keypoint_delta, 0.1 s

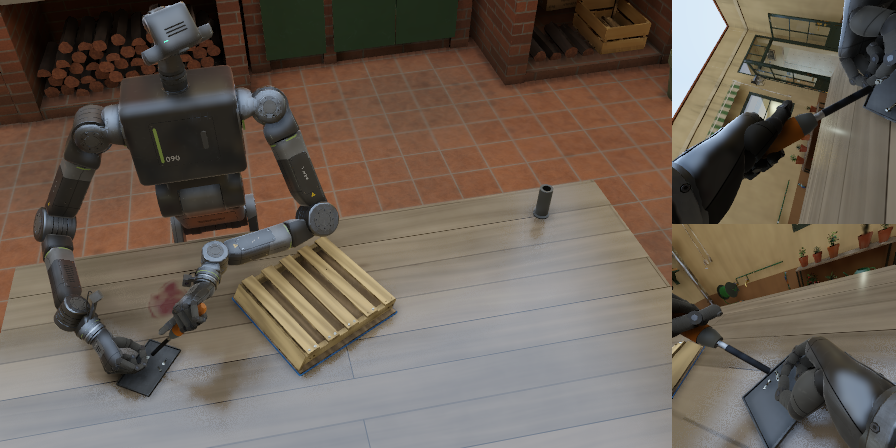R -528 1389 1009, 81 58 14, 16 0 -99, 0, tips 18 41 106, 20 53 108, 7 45 63, -10 43 56, -22 42 51. L -387 1283 985, 24 55 -80, 61 56 56, 0, tips 66 -96 78, 22 -30 71, 6 -28 60, -11 -27 53, -28 -39 68. Base. Camera 1415, -3 68 73, 100 4 0

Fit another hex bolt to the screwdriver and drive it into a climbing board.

R500500500t501505497i501495497m500500500r500500500l501500501 L500499500499500500499500500t499500502i500501496m500498499r500499497l500499499 B500500500
